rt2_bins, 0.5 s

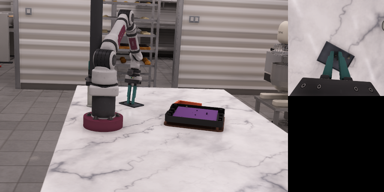R 144 369 20, -9 -19 -98, -90 43 0, 14. Camera -8 -1574 498, 11 97 -22, 99 -10 5

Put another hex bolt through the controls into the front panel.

0 128 128 130 128 128 128 254
